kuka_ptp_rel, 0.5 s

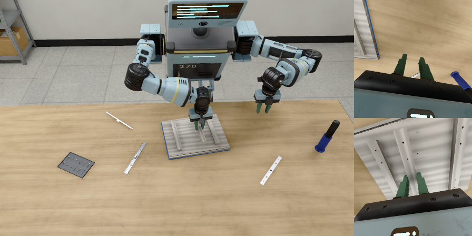R joints 130 13 -109 105 -86 71 81, 435 -10 820, 1 0 -100, 16 -99 1, 21. L joints 117 66 -77 125 93 -98 -121, 422 298 916, 1 0 -100, 1 100 0, 32. Torso joints 351. Base. Camera 1352 -167 1871, -68 3 -73, 4 100 0

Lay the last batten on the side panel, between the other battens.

R: PTP_REL {A1 -2.79, A2 1.91, A3 -2.02, A4 0.37, A5 -2.87, A6 -1.73, A7 -0.84}
R: GRIP(0.0)
L: PTP_REL {A1 -1.50, A2 -0.10, A3 -1.00, A4 -0.22, A5 -1.32, A6 1.22, A7 -0.26}
SET_torso({t1 10.2})
